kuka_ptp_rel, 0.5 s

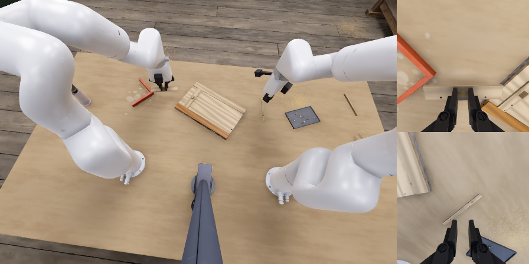R joints 68 -10 -58 146 -12 40 -32, 432 -263 100, 0 1 -100, 78 -62 -1, 19. L joints 44 0 -32 143 0 37 21, 448 248 86, 0 0 -100, 16 -99 0, 17. Camera -100 7 785, 41 5 -91, 12 -99 0

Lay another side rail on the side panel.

R: PTP_REL {A1 -12.11, A2 -4.86, A3 -5.26, A4 0.78, A5 -7.03, A6 1.60, A7 -7.77}
L: PTP_REL {A1 6.79, A2 0.07, A3 9.43, A4 -0.34, A5 0.10, A6 0.13, A7 31.92}
L: GRIP(0.0)
